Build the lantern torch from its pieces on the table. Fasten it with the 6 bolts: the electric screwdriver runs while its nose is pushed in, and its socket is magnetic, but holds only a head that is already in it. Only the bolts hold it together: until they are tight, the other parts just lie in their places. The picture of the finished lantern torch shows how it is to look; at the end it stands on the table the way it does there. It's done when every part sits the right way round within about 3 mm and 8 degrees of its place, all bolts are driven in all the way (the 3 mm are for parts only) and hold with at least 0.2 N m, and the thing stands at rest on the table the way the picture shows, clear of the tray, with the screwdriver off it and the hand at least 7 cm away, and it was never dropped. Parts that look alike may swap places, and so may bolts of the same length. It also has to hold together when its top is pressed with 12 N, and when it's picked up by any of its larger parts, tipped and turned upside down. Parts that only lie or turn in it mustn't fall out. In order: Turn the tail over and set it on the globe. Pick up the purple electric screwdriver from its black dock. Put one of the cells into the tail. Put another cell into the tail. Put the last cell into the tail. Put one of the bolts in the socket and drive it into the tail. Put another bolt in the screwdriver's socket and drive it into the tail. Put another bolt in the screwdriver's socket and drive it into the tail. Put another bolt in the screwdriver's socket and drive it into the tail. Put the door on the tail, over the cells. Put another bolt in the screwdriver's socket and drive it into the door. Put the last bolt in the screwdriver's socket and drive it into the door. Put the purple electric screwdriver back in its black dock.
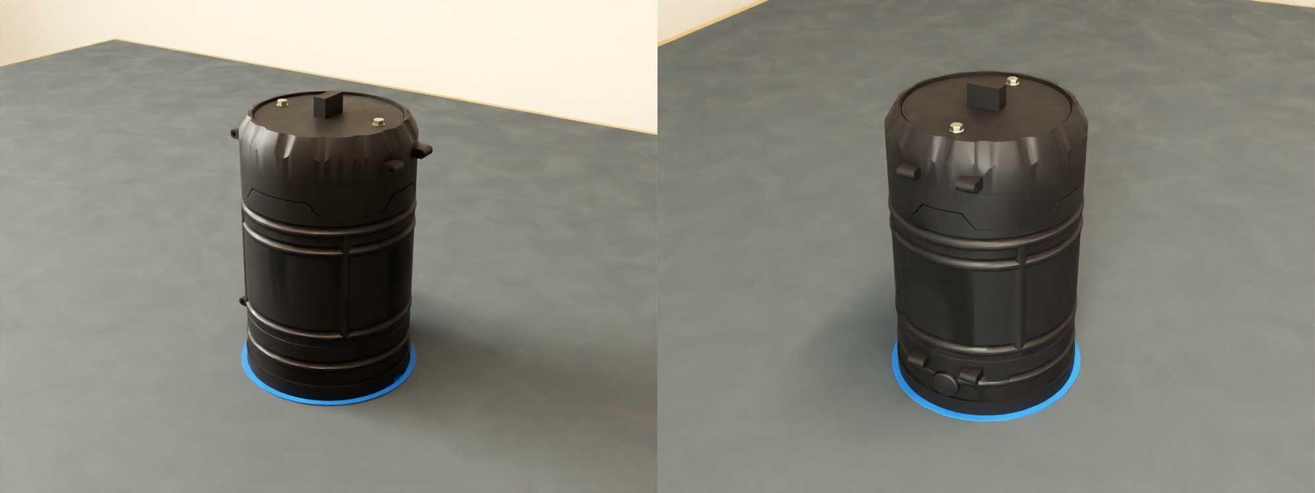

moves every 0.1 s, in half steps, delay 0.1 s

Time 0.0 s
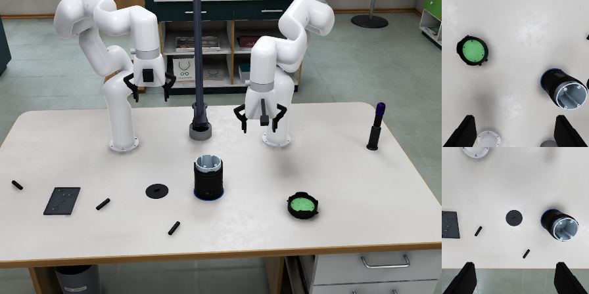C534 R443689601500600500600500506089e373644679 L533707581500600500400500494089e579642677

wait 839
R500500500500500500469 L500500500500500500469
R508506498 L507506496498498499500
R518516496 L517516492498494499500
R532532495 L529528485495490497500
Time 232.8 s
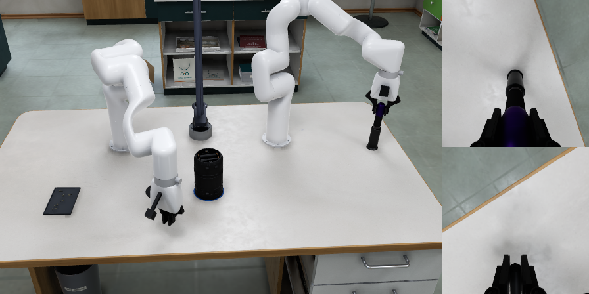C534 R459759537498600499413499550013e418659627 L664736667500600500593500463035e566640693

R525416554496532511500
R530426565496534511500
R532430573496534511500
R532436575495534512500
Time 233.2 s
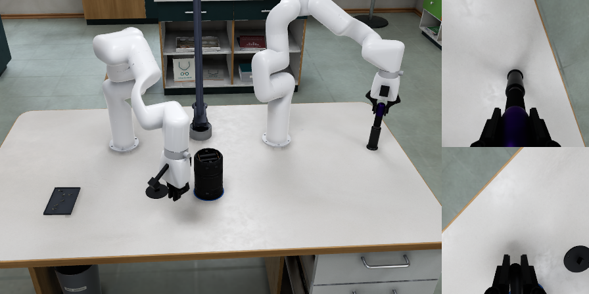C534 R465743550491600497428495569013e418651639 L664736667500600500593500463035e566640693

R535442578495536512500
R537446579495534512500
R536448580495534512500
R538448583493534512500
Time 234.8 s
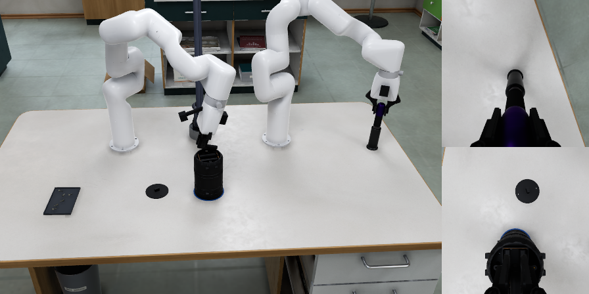C534 R484727592472596493477500597013e417644657 L664736667500600500593500463035e566640693

R498510500
R500508500
hold
R500502500
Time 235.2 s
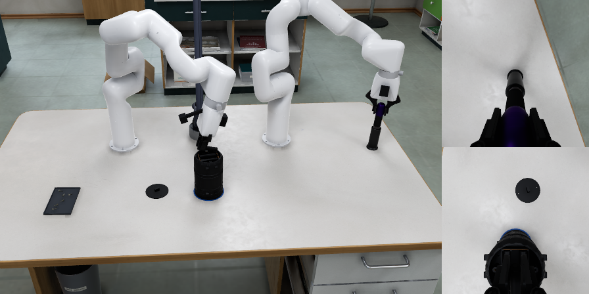C534 R484729592472596493477500597013e418644657 L664736667500600500593500463035e566640693

hold
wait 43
R500502500
R500506500
R500508500
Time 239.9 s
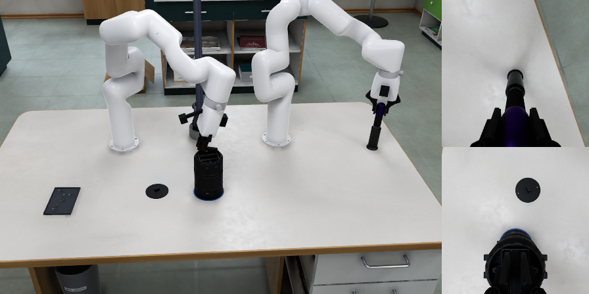C534 R484729592472596493477500597013e418644657 L664736667500600500593500463035e566640693

R500510500
R502510500
R500512500
R500510500
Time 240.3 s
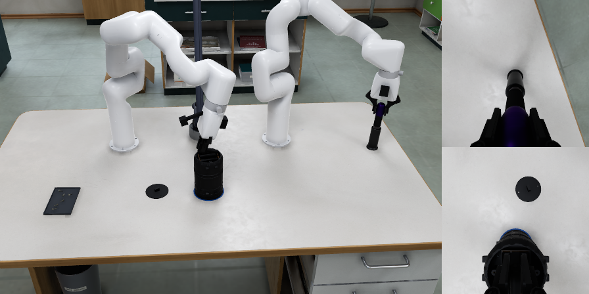C534 R484731592472596493477500597013e418644657 L664736667500600500593500463035e566640693

R500510500
R500510500
R500508500
R500504498
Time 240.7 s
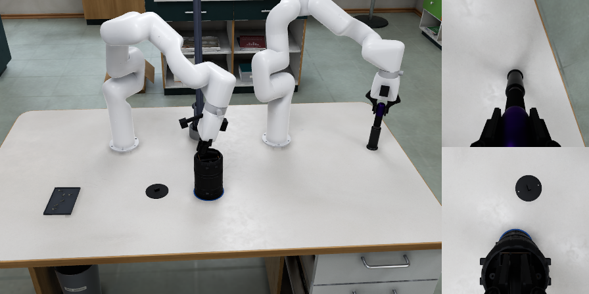C534 R485733592472596493477500597013e419645656 L664736667500600500593500463035e566640693

R500504500
R500506500
R500506500
R500506500
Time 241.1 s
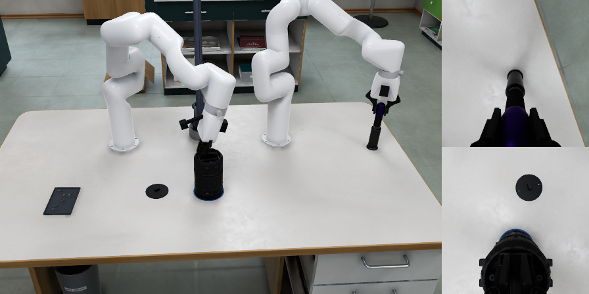C534 R484735592472596493477500597013e419645656 L664736667500600500593500463035e566640693

R500504500
R500506500
R500506500
R500506502
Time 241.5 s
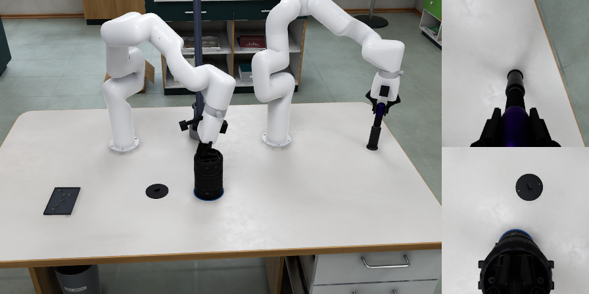C534 R484736592472596493477500597013e419645656 L664736667500600500593500463035e566640693

R500504500
R500506500
R500506500
R500506502
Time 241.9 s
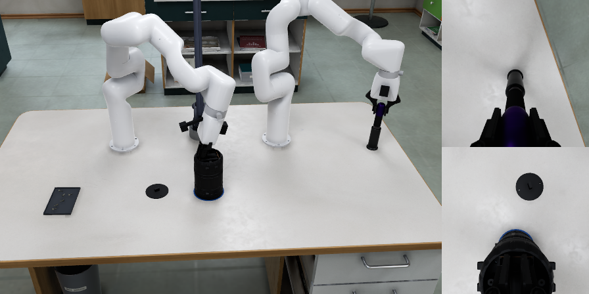C534 R484737592472596493477500597013e419645656 L664736667500600500593500463035e566640693

R500506502
R500500500
hold
hold
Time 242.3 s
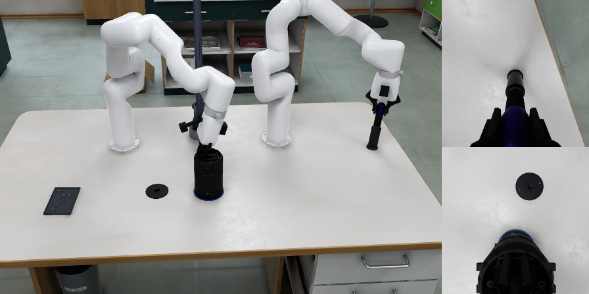C534 R484737592472596493477500597013e419645656 L664736667500600500593500463035e566640693

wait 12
R502500501500500500514
R502500501500500500505
hold
hold
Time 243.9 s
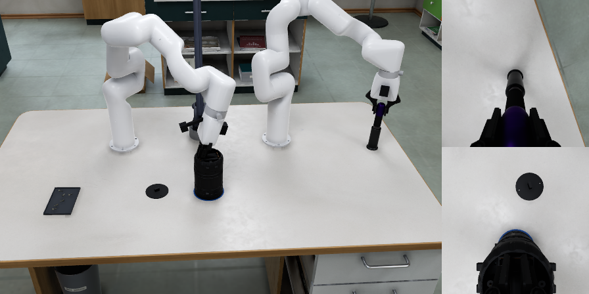C534 R485737592472596493477500597016e419645656 L664736667500600500593500463035e566640693

hold
hold
hold
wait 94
R500490500
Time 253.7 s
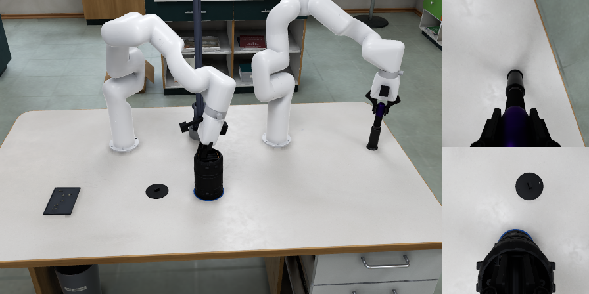C534 R485737592472596493477500597018e419645656 L664736667500600500593500463035e566640693

R500476500
R498454499
R490444500500500500497
R460452497504498499500
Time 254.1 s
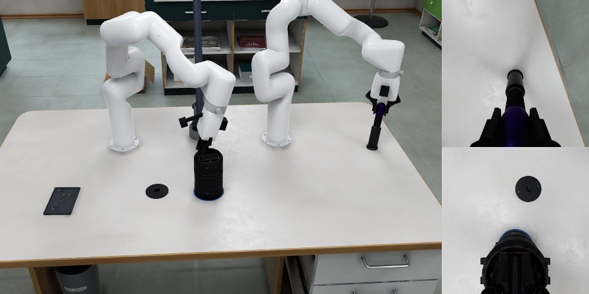C534 R484729592472596493477501597018e417644657 L664736667500600500593500463035e566640693

R425478497511496502507
R400504495516494500500
R399516497522492497500
R397528498523490494500
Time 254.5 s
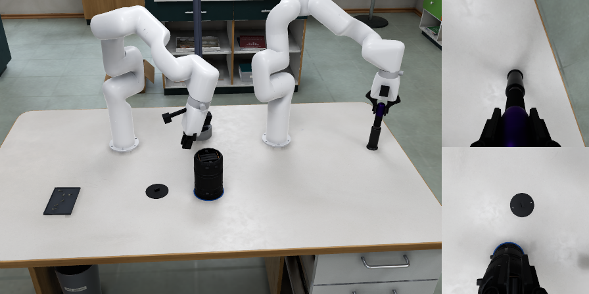C534 R466727592473596502472490596015e408641662 L664736667500600500593500463035e566640693

R399532497522490491500
R399532499520490489500
R399534499518492490500
R399536499517490486500
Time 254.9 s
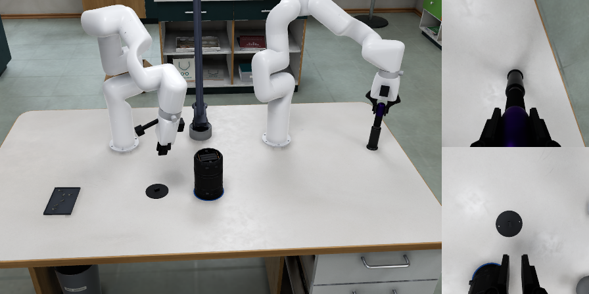C534 R444734591479597515464479591015e401640666 L664736667500600500593500463035e566640693

R399536497517490484500
R404534496514492482500
R401538497512492483500
R405536498508492482500
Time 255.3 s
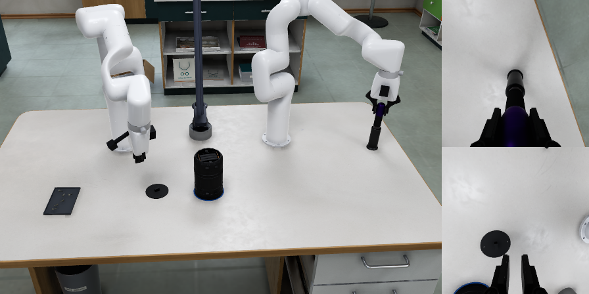C534 R423742591490596524455474586015e397640668 L664736667500600500593500463035e566640693

R403536497507492480500
R403534497505492478500
R405536498503492479500
R402536495499492480500
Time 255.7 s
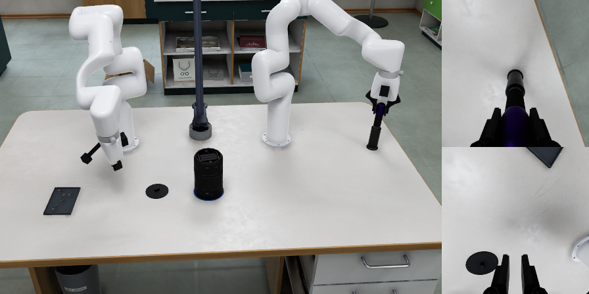C534 R403750590503596528446478581015e395640666 L664736667500600500593500463035e566640693

R401536497499492480500
R402532495495494479500
R406528496493494481500
R421526496494494485500
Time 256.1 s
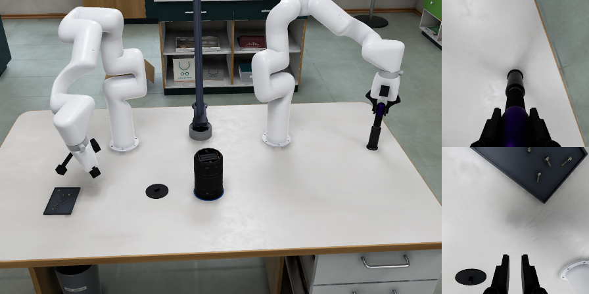C534 R382757589517595527440488579015e395641660 L664736667500600500593500463035e566640693

R436520497495496487500
R452516497494498491500
R461512499494498493500
R473510498497498495500
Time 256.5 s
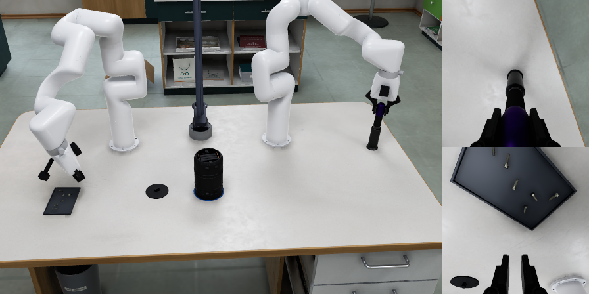C534 R371760589523594524437496577015e394642654 L664736667500600500593500463035e566640693

R473506500497498497500
R484504500497498497500
R485504499
R488504501498500499500
